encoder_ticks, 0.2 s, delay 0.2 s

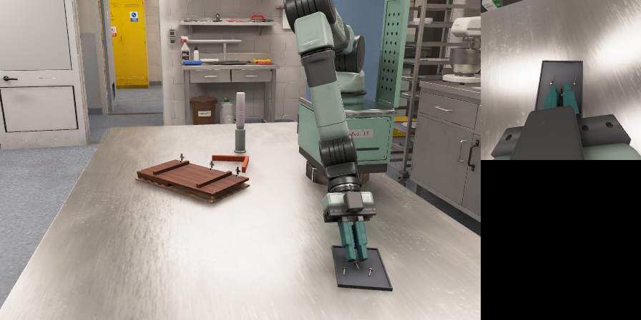R joints -53 66 19 108 -7 -30 -24, 167 518 26, 4 67 -74, 100 -7 0, 13. Camera 513 1210 443, -16 -94 -29, -99 16 0
1444,2802,2259,3274,1971,1703,1775,13

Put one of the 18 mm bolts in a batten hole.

1443,2810,2258,3269,1970,1700,1775,13
